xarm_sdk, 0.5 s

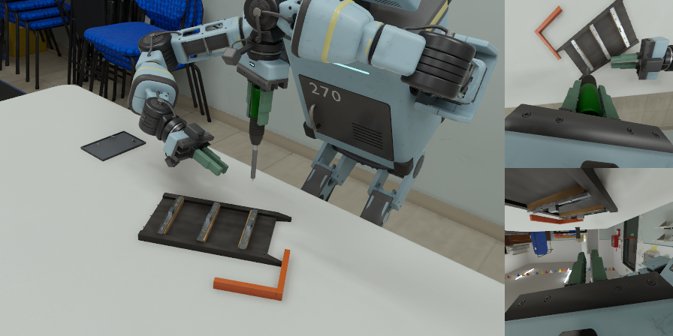R 482 -81 877, -2 96 -27, -98 -7 -18, 12. L 475 5 1033, 2 0 -100, -33 -94 -1, 31. Base. Camera 1244 572 1461, -70 -51 -50, -63 77 8
right.set_servo_cartesian([482.2, -81.2, 876.5, -146.8, 70.9, -54.0])
right.set_gripper_position(92)
left.set_servo_cartesian([475.4, 4.6, 1033.4, -179.6, -1.0, -19.5])
left.set_gripper_position(240)
base.move(0.0, 0.0, 0.0)

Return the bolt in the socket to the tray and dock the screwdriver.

right.set_servo_cartesian([473.6, -46.1, 871.5, -181.1, 82.2, -90.0])
left.set_servo_cartesian([474.7, -11.4, 1026.4, -179.8, -1.1, -19.5])
left.set_gripper_position(0)
base.move(0.0, 0.2, 0.0)
